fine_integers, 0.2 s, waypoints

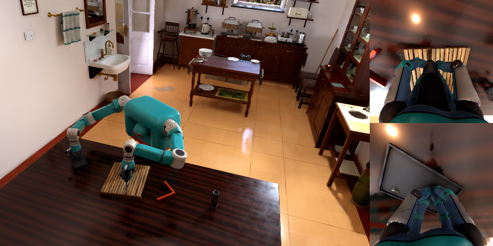R 530 -226 776, 0 1 -100, -46 -89 -1, 0, tips 0 -6 124, 7 0 124, 0 5 124, -6 0 124. L 481 315 918, 14 0 -99, 98 -11 14, 22, tips 0 18 122, 20 0 122, 0 -17 122, -15 0 122. Base. Camera 1261 1415 2069, -66 -57 -49, -69 72 8
53013,-22594,77648,-30397,7409,37,0,0,-558,12446,653,0,12414,0,534,12355,-554,0,12379,48077,31534,91823,22735,20276,1554,2228,0,1827,12228,1952,0,12202,0,-1740,12199,-1533,0,12188,0,0,0

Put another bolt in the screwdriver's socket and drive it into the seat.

52987,-22597,77452,-30406,7417,55,0,0,929,11583,-1248,0,11215,0,-1240,11241,1303,0,11167,48216,31628,91667,22714,20287,1665,762,0,-183,11114,-1149,-400,10102,0,1552,9704,1466,-400,9988,-5,2,2
